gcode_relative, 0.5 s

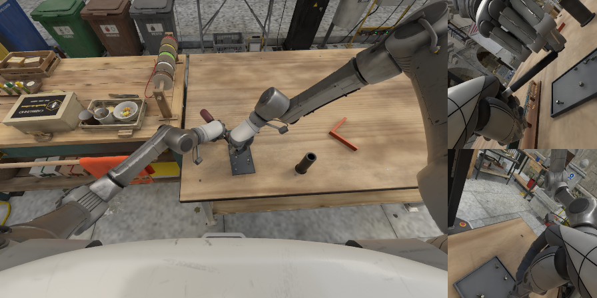R 486 -60 72, -3 4 -100, -45 89 5, 0, tips 19 46 123, 20 57 124, 7 48 68, -11 47 60. L 591 10 37, 44 -20 -88, -42 82 -40, 0, tips 23 -68 113, 22 -45 68, 6 -44 69, -11 -41 64. Base. Head 0 58. Camera 125 0 683, 53 0 -85, 0 -100 0

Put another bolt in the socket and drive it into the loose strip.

T1 G91 G1 X1.0 Y2.6 Z1.3 A0.4 B-0.3 C-0.1 S0.0
T2 G91 G1 X0.1 Y0.3 Z-0.1
T2 M100 (index) 0.3 1.0 -0.1
T2 M100 (middle) 0.1 0.2 -0.9
